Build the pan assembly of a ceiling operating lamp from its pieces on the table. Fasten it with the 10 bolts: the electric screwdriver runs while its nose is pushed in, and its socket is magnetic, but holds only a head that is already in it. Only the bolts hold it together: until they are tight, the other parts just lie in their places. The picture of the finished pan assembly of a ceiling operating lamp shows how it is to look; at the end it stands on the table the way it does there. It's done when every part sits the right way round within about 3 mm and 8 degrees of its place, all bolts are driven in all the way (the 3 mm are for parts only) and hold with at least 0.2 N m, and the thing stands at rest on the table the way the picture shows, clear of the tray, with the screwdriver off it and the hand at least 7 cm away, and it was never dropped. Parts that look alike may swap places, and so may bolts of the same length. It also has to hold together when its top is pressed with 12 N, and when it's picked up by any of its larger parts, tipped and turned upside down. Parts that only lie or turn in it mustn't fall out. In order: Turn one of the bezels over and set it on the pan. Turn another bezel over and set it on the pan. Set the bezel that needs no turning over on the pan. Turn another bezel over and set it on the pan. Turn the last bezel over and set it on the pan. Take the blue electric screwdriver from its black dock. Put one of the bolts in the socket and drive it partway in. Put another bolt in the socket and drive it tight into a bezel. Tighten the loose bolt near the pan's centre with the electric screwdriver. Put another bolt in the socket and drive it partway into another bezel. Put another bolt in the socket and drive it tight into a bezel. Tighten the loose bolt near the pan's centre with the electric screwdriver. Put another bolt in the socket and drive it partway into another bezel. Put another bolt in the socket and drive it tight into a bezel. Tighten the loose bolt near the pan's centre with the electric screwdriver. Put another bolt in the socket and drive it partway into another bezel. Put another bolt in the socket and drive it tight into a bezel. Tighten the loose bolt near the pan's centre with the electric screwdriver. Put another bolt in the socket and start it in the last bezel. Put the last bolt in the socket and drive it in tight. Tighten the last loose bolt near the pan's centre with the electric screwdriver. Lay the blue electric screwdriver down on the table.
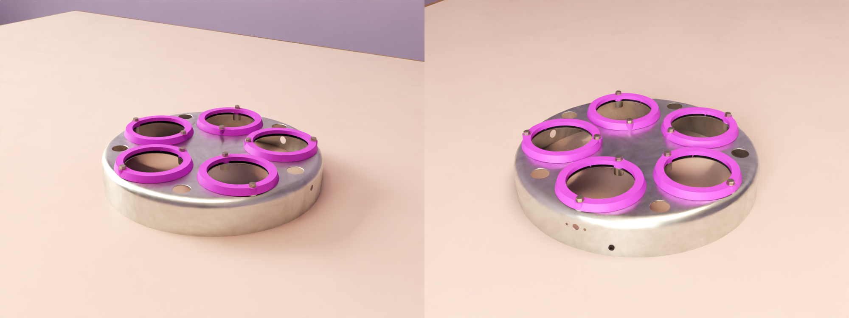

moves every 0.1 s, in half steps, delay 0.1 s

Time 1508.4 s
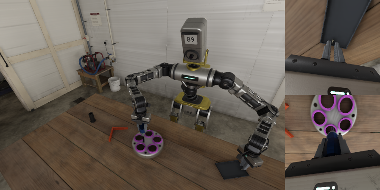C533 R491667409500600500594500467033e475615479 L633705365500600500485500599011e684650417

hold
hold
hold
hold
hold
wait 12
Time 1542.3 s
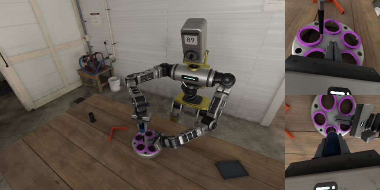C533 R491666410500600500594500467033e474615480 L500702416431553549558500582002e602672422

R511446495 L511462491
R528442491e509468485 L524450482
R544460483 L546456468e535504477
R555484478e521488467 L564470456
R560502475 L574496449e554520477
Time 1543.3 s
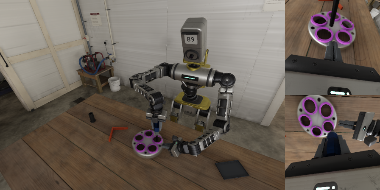C533 R517657399500600500594500467033e486610464 L524694398428547550558501582002e620673416

R552504480 L511508495516500521500
R538498485 L502498496514500522500
R519502492 L500502500513500520500
L499502503515500519500
L499502503515500519500
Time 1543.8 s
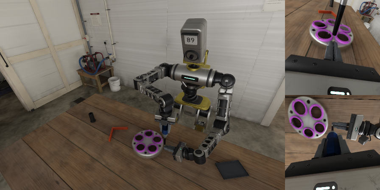C533 R525658396500600500594500467033e492610459 L526696398421526556558500582002e619676419

L498500501511500517500
L498500501507500510500
hold
hold
hold
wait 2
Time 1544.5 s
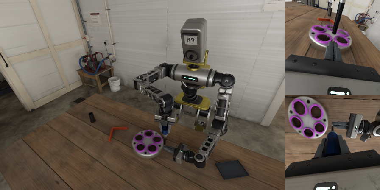C533 R525658396500600500594500467033e492610460 L525696398419516557558500582002e617677420

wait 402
R502504503
R504512507
R503516508
R501514504
R501510502
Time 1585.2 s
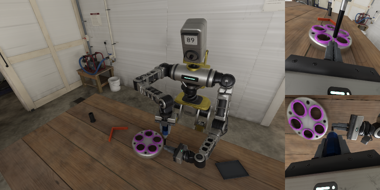C533 R525661397500600500594500467033e491611460 L525696398419516557558500582002e617677420

R501508502 L500498500
R500506500
R500504500
R500504500
R500506500
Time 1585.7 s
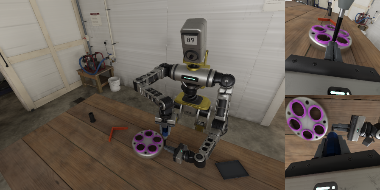C533 R526663397500600500594500467033e491613460 L525696398419516557558500582002e618677420

R500508500
R500510500
R501512502
R501514502
R500510500
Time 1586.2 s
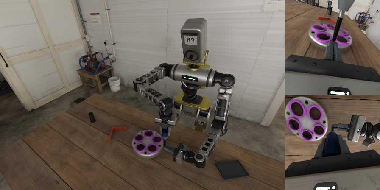C533 R526665397500600500594500467033e491613460 L525696398420517557558500582002e618677419

hold
hold
hold
R501502502
R500498500 L500496500
